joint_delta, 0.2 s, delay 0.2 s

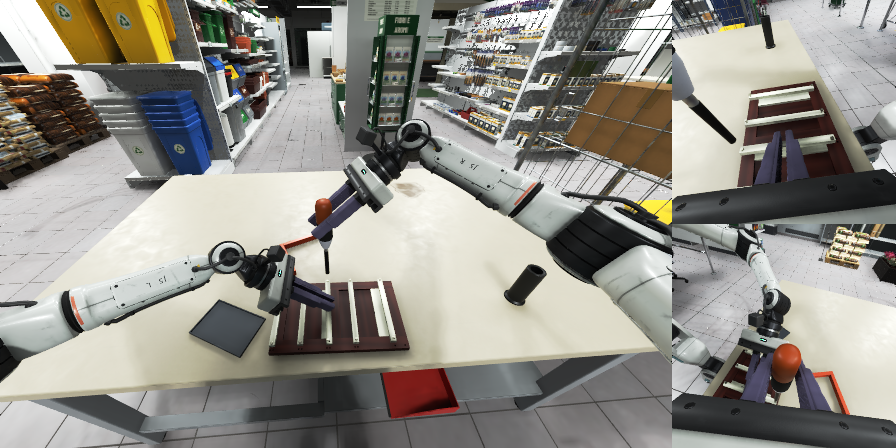R joints 81 25 -70 66 -61 77 -62, 545 9 226, -13 75 -65, 98 18 1, 35. L joints 64 37 -83 90 -71 46 -58, 473 -8 41, -1 -76 -65, -100 3 -1, 8. Torso joints 311. Base. Head -4 38. Camera 155 -6 533, 79 -5 -61, -7 -100 0

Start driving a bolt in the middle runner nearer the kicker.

R511498503497503509508490 L502500493497493505507501 B500500500 E500500
